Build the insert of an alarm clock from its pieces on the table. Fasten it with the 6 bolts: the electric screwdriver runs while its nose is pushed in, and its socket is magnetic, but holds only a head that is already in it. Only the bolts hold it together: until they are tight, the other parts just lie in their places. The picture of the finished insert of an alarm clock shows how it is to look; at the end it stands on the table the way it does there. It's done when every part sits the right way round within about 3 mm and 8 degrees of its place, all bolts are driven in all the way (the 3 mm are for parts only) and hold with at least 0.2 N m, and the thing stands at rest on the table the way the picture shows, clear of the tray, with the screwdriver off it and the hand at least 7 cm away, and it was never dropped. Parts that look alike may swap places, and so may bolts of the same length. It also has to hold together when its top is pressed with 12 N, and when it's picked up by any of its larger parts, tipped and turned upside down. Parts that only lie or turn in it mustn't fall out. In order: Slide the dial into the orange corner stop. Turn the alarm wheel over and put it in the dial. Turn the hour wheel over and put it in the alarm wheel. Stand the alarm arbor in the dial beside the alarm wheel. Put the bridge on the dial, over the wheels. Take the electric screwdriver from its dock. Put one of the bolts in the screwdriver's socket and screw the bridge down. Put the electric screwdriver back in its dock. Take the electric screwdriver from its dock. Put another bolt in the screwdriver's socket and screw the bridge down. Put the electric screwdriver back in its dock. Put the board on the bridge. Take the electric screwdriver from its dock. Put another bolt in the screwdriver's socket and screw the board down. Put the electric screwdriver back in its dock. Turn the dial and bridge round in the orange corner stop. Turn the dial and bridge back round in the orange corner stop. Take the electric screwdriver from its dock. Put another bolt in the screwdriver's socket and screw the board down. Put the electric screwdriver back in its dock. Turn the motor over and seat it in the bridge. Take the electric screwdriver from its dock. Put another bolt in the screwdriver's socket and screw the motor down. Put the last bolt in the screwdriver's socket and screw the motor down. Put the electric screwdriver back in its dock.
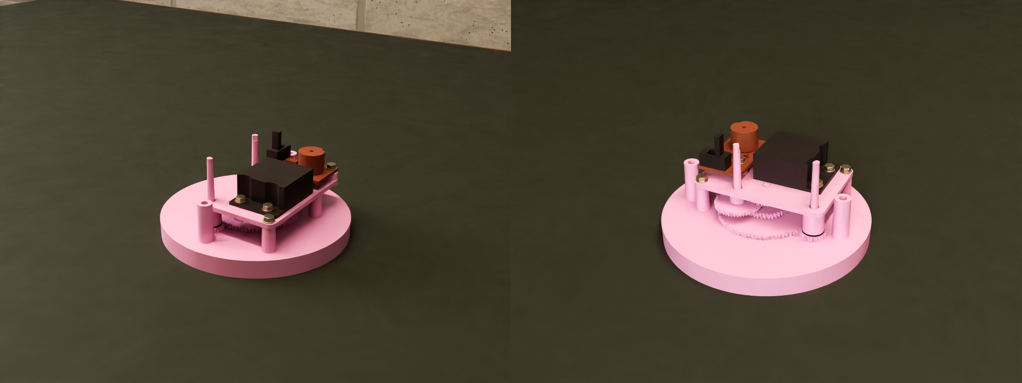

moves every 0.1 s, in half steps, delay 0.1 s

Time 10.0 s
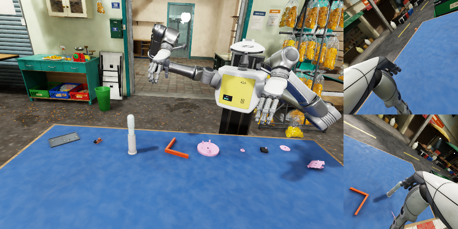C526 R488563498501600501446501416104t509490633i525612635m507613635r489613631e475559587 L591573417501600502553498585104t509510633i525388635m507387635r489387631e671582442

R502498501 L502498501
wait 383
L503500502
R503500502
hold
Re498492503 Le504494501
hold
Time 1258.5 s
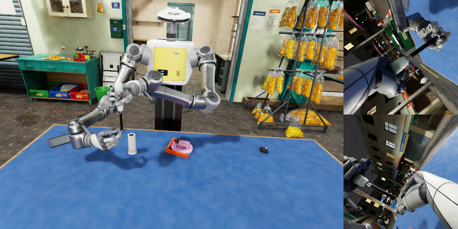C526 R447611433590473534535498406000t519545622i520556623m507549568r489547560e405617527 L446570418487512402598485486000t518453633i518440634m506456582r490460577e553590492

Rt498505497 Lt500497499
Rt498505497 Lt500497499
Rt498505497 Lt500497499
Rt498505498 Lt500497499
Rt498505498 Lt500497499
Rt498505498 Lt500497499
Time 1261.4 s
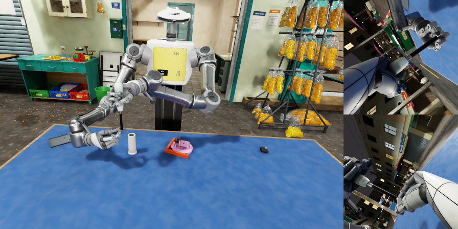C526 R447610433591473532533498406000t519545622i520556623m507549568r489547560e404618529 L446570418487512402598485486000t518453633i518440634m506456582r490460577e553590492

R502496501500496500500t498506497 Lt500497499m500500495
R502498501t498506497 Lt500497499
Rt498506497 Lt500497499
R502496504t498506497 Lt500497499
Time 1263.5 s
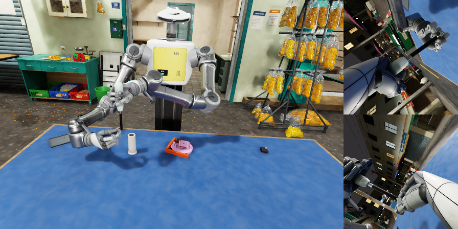C526 R447610433590473534535498406000t519545622i520556623m507549568r489547560e405617527 L446570418487512402598486486000t518453633i518440634m507457581r490461577e553590492

Rt499506497 Lt500497499
Rt499506497 Lt500497499
Rt499506497 Lt500497499
Rt499506497 Lt500497499
Rt499506497 Lt500497499
Rt499506497 Lt500497499
Rt499506497 Lt500497499
Rt499506497 Lt500497499
Rt499506497 Lt500497499
Rt499506497 Lt500497499
Rt499506497 Lt500497499
Rt499506497 Lt500497499
Rt499506497 Lt500497499
Rt499506497 Lt500497499
Rt499506497 Lt500497499
Rt499506497 Lt500497499
Rt499506497 Lt500497499
Rt499506497 Lt500497499
Rt499506497 Lt500497499
Rt499506497 Lt500497499
Rt499506497 Lt500497499
Rt499506497 Lt500497499
Rt499506497 Lt500497499
Rt499506497 Lt500497499
Rt499506497 Lt500497499
Rt499506497 Lt500497499
Rt499506497 Lt500497499
Rt499506497 Lt500497499
Rt499506497 Lt500497499
Rt499506497 Lt500497499
Rt499506497 Lt500497499
Rt499506497 Lt500497499
Rt499506497 Lt500497499
Rt499506497 Lt500497499
Rt499506497 Lt500497499
Rt499506497 Lt500497499
Rt499506497 Lt500497499
R503498502t499506497 Lt500497499
R503502502t499506497 Lt500497499
R502502501t499506497 Lt500497499
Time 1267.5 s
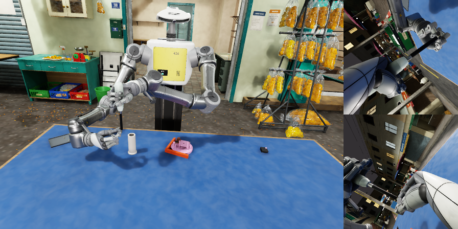C526 R447610433590473534535498406000t519545622i520556623m507549568r489547560e405617527 L446570418487512402598485486000t518453633i518440634m507457581r490461577e553590492

Rt499506497 Lt500497499
Rt499506497 Lt500497499
Rt499506497 Lt500497499
Rt499506497 Lt500497499
Rt499506497 Lt500497499
Rt499506497 Lt500497499
Rt499506497 Lt500497499
Rt499506497 Lt500497499
Rt499506497 Lt500497499
Rt499506497 Lt500497499
Rt499506497 Lt500497499
Rt499506497 Lt500497499
Rt499506497 Lt500497499
Rt499506497 Lt500497499
Rt499506497 Lt500497499
Rt499506497 Lt500497499
Rt499506497 Lt500497499
Rt499506497 Lt500497499
Rt499506497 Lt500497499
Rt499506497 Lt500497499
Rt499506497 Lt500497499
Rt499506497 Lt500497499
Rt499506497 Lt500497499
Rt499506497 Lt500497499
Rt499506497 Lt500497499
Rt499506497 Lt500497499
Rt499506497 Lt500497499
Rt499506497 Lt500497499
R503498502t499506497 Lt500497499
R505498503t499506497 Lt500497499
R505496503t499506497 Lt500497499
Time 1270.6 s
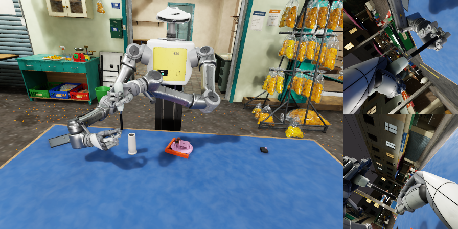C526 R447611433590473534535498406000t519545622i520556623m507549568r489547560e405617527 L446570418487512402598485486000t518453633i518440634m507457581r490461577e553590492

Rt499506497 Lt500497499
Rt499506497 Lt500497499
R503498502t499506497 Lt500497499
Rt499506497 Lt500497499
Rt499506497 Lt500497499
Rt499506497 Lt500497499
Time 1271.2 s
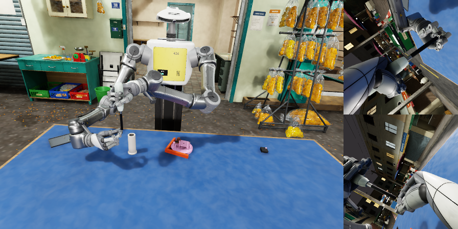C526 R448611433590473534535498406000t519545622i520556623m507549568r489547560e405617527 L446570418487512402598485486000t518453633i518440634m507457581r490461577e553590492

Rt499506497 Lt500497499
Rt499506497 Lt500497499
Rt499506497 Lt500497499
Rt499506497 Lt500497499
Rt499506497 Lt500497499
Rt499506497 Lt500497499
Rt499506497 Lt500497499
Rt499506497 Lt500497499
Rt499506497 Lt500497499
Rt499506497 Lt500497499
Rt499506497 Lt500497499
Rt499506497 Lt500497499
Rt499506497 Lt500497499
Rt499506497 Lt500497499
Rt499506497 Lt500497499
Rt499506497 Lt500497499
Rt499506497 Lt500497499
Rt499506497 Lt500497499
Rt499506497 Lt500497499
Rt499506497 Lt500497499
Rt499506497 Lt500497499
Rt499506497 Lt500497499
Rt499506497 Lt500497499
Rt499506497 Lt500497499
Rt499506497 Lt500497499
Rt499506497 Lt500497499
Rt499506497 Lt500497499
Rt499506497 Lt500497499
Rt499506497 Lt500497499
Rt499506497 Lt500497499
Rt499506497 Lt500497499
Rt499506497 Lt500497499
R502496501t499506497 Lt500497499
Rt499506497 Lt500497499
R503494502t499506497 Lt500497499
Rt499506497 Lt500497499
R502496504t499506497 Lt500497499
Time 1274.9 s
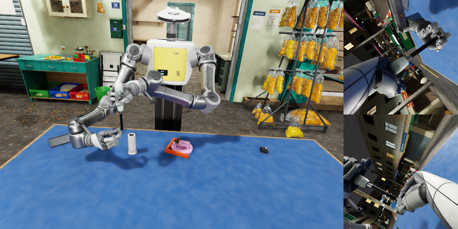C526 R448610433590473534535498406000t519545622i520556623m507549568r489547560e405617527 L446570418487512402598485486000t518453633i518440634m507457581r490461577e553590492

R500496503t499506497 Lt500497499
R500496503t499506497 Lt500497499
Rt499506497 Lt500497499
R502496504t499506497 Lt500497499
Rt499506497 Lt500497499
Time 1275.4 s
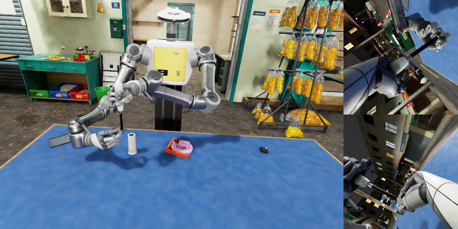C526 R448610433590473534535498406000t519545622i520556623m507549568r489547560e405617527 L446570418487512402598485486000t518453633i518440634m507457581r490461577e553590492

Rt499506497 Lt500497499
Rt499506497 Lt500497499
Rt499506497 Lt500497499
Rt499506497 Lt500497499
Rt499506497 Lt500497499
Rt499506497 Lt500497499
Rt499506497 Lt500497499
Rt499506497 Lt500497499
Rt499506497 Lt500497499
Rt499506497 Lt500497499
Rt499506497 Lt500497499
Rt499506497 Lt500497499
Rt499506497 Lt500497499
Rt499506497 Lt500497499
Rt499506497 Lt500497499
Rt499506497 Lt500497499
Rt499506497 Lt500497499
Rt499506497 Lt500497499
Rt499506497 Lt500497499
Rt499506497 Lt500497499
Rt499506497 Lt500497499
Rt499506497 Lt500497499
Rt499506497 Lt500497499
Rt499506497 Lt500497499
Rt499506497 Lt500497499
Rt499506497 Lt500497499
Rt499506497 Lt500497499
Rt499506497 Lt500497499
Rt499506497 Lt500497499
Rt499506497 Lt500497499
Rt499506497 Lt500497499
Rt499506497 Lt500497499
Rt499506497 Lt500497499
Rt499506497 Lt500497499
Rt499506497 Lt500497499
Rt499506497 Lt500497499
Rt499506497 Lt500497499
Rt499506497 Lt500497499
Rt499506497 Lt500497499
Rt499507497 Lt500497499
Rt499507497 Lt500497499
Rt499506497 Lt500497499
Rt499506497 Lt500497499
Rt499506497 Lt500497499
Rt499506497 Lt500497499
Rt499506497 Lt500497499
Rt499506497 Lt500497499
Rt499506497 Lt500497499
Rt499506497 Lt500497499
Rt499506497 Lt500497499
Rt499506497 Lt500497499
Rt499506497 Lt500497499
Rt499506497 Lt500497499
Rt499506497 Lt500497499
Rt499506497 Lt500497499
Rt499506497 Lt500497499
Rt499506497 Lt500497499
Rt499506497 Lt500497499
Rt499506497 Lt500497499
Rt499506497 Lt500497499
Rt499506497 Lt500497499
Rt499506497 Lt500497499
Rt499506497 Lt500497499
R503498502t499506497 Lt500497499
R505498503t499506497 Lt500497499
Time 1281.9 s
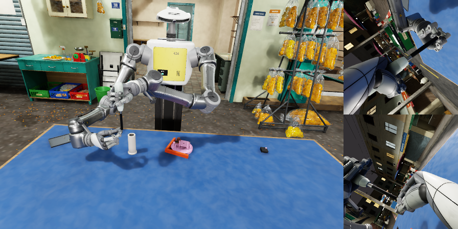C526 R448610433590473534535498406000t519545622i520556623m507549568r489547560e405617527 L446570418487512402598485486000t518453633i518440634m507457581r490461577e553590492

R505498503t499506497 Lt500497499
R503498502t499506497 Lt500497499
Rt499506497 Lt500497499
R503496502t499506497 Lt500497499
Rt499506497 Lt500497499
R503494502t499506497 Lt500497499
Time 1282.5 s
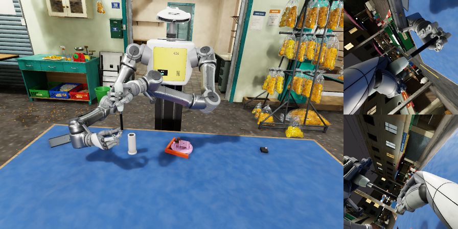C526 R448610433590473534535498406000t519545622i520556623m507549568r489547560e405617527 L446570418487512402598485486000t518453633i518440634m507457581r490461577e553590492

Rt499506497 Lt500497499
R500496503t499506497 Lt500497499
R500496503t499507497 Lt500497499
Rt499507497 Lt500497499
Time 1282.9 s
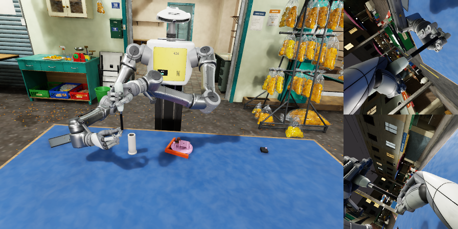C526 R448610433590473534535498406000t519545622i520556623m507549568r489547560e405617527 L446570418487512402598485486000t518453633i518440634m507457581r490461577e553590492

Rt499506497 Lt500497499
Rt499506496 Lt500497499
Rt499506496 Lt500497499
Rt499506497 Lt500497499
Rt499507497 Lt500497499
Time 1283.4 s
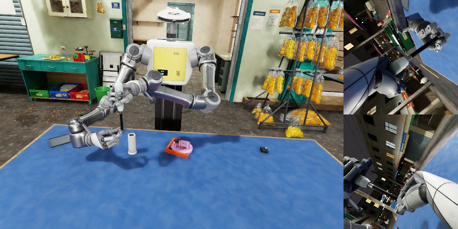C526 R448610433590473534535498406000t519544622i520556623m507549568r489547560e405617527 L446570418487512402598485486000t518453633i518440634m507457581r490461577e553590492

Rt499507497 Lt500497499
Rt499507497 Lt500497499
Rt499507497 Lt500497499
Rt499507497 Lt500497499
Rt499506497 Lt500497499
Rt499506496 Lt500497499
Rt499506496 Lt500497499
Rt499506497 Lt500497499
Rt499507497 Lt500497499
Rt499507497 Lt500497499
Rt499507497 Lt500497499
Rt499507497 Lt500497499
Rt499507497 Lt500497499
Rt499507497 Lt500497499
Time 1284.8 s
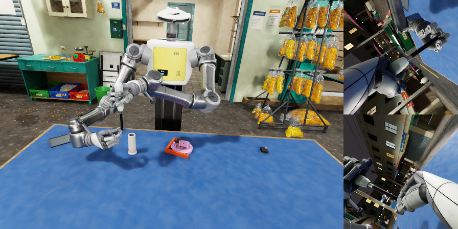C526 R448610433590473534535498406000t519545622i520556623m507549568r489547560e405617527 L446570418487512402598485486000t518453633i518440634m507457581r490461577e553590492

Rt499506496 Lt500497499
Rt499506496 Lt500497499
Rt499506497 Lt500497499
Rt499507497 Lt500497499
Rt499507497 Lt500497499
Rt499507497 Lt500497499
Rt499507497 Lt500497499
Rt499507497 Lt500497499
Rt499506497 Lt500497499
Rt499506496 Lt500497499
Rt499506496 Lt500497499
Rt499506497 Lt500497499
Rt499507497 Lt500497499
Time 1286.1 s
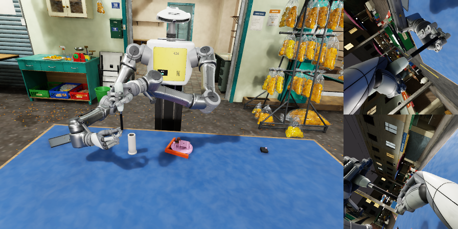C526 R448610433590473534535498406000t519544622i520556623m507549568r489547560e405617527 L446570418487512402598485486000t518453633i518440634m507457581r490461577e553590492

Rt499507497 Lt500497499
Rt499507497 Lt500497499
Rt499507497 Lt500497499
Rt499507497 Lt500497499
Rt499507497 Lt500497499
Rt499506496 Lt500497499
Rt499506496 Lt500497499
Rt499506496 Lt500497499
Rt499507497 Lt500497499
Rt499507497 Lt500497499
Rt499507497 Lt500497499
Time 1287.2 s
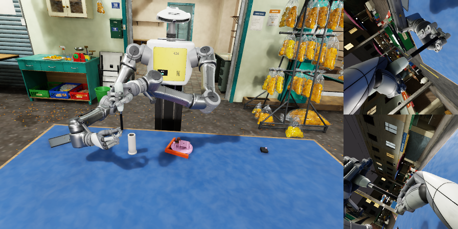C526 R448609433590473534535498406000t519544622i520556623m507549568r489547560e405617527 L446570418487512402598485486000t518453633i518440634m507457581r490461577e553590492

Rt499507497 Lt500497499
Rt499507497 Lt500497499
Rt499507497 Lt500497499
Rt499507497 Lt500497499
Rt499506496 Lt500497499
Rt499506496 Lt500497499
Rt499506496 Lt500497499
Rt499507497 Lt500497499
Rt499507497 Lt500497499
Rt499507497 Lt500497499
Rt499507497 Lt500497499
